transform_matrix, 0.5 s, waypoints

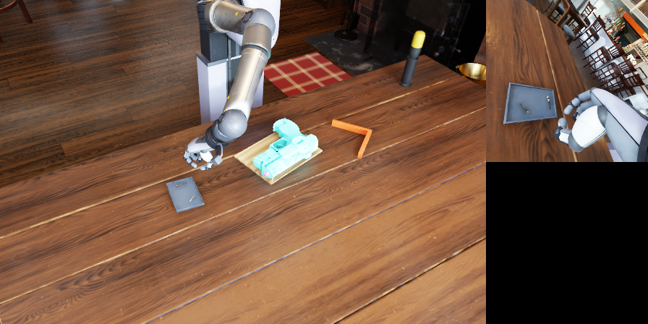R 456 -417 76, 0 0 -100, -82 -57 0, 3, tips 15 28 91, 15 51 92, 5 37 62, -8 34 55. Base. Camera 1269 -761 884, -64 38 -67, 50 86 1
matrix: 0.572 -0.820 -0.005 0.456 -0.820 -0.572 0.002 -0.417 -0.004 0.003 -1.000 0.076; gripper: 0.003; thumb: 0.015 0.028 0.091; index: 0.015 0.051 0.092; middle: 0.005 0.037 0.062; ring: -0.008 0.034 0.055
base: 0.000 0.000 0.000

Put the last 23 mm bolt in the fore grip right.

matrix: 0.571 -0.821 0.000 0.458 -0.821 -0.571 -0.001 -0.420 0.001 0.000 -1.000 0.042; ring: -0.008 0.034 0.056
